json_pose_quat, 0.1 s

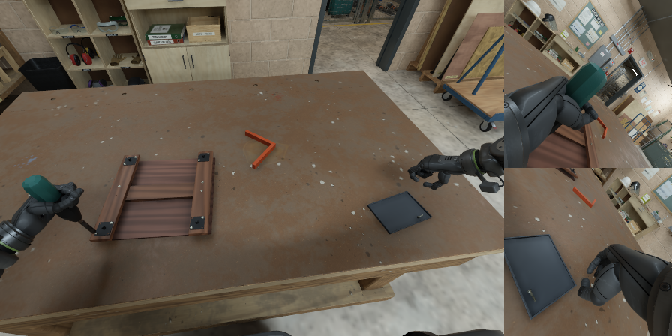R 459 -530 69, 0 1 -100, 77 64 1, 4, tips 15 27 90, 15 51 91, 5 37 62, -8 34 55, -18 33 50. L 446 310 200, 26 -97 1, -96 -26 -5, 0, tips 11 -37 97, 18 -23 95, 6 -33 65, -8 -32 64, -19 -31 62. Base. Camera 130 -10 586, 65 -8 -76, -12 -99 0
{"right": {"position": [0.459, -0.530, 0.069], "rotation": [0.000, -0.423, -0.906, -0.003], "gripper": 0.004, "thumb": [0.015, 0.027, 0.090], "index": [0.015, 0.051, 0.091], "middle": [0.005, 0.037, 0.062], "ring": [-0.008, 0.034, 0.055], "little": [-0.018, 0.033, 0.050]}, "left": {"position": [0.446, 0.310, 0.200], "rotation": [0.417, 0.549, -0.442, 0.574], "gripper": 0.000, "thumb": [0.011, -0.037, 0.097], "index": [0.018, -0.023, 0.095], "middle": [0.006, -0.033, 0.065], "ring": [-0.008, -0.032, 0.064], "little": [-0.019, -0.031, 0.062]}, "base": [0.000, 0.000, 0.000]}

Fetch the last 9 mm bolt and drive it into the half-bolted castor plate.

{"right": {"thumb": [0.016, 0.028, 0.090], "ring": [-0.008, 0.033, 0.055]}, "left": {"position": [0.446, 0.310, 0.197], "rotation": [0.415, 0.551, -0.444, 0.572], "thumb": [0.022, -0.055, 0.089], "index": [0.022, -0.005, 0.077], "middle": [0.006, -0.034, 0.059], "ring": [-0.009, -0.034, 0.055], "little": [-0.018, -0.033, 0.050]}}
